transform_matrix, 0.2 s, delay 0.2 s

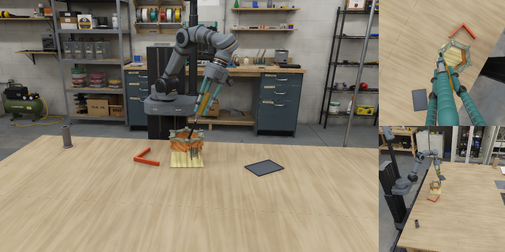R 518 249 257, 24 -35 -91, -33 -90 27, 30. Base. Camera 1675 315 595, -94 -9 -33, -10 100 0
matrix: 0.914 -0.332 0.236 0.518 -0.237 -0.905 -0.353 0.249 0.330 0.267 -0.905 0.257; gripper: 0.030
base: 0.000 0.000 0.000

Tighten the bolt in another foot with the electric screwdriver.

matrix: 0.983 -0.037 0.182 0.517 0.013 -0.964 -0.265 0.253 0.186 0.263 -0.947 0.279; gripper: 0.020
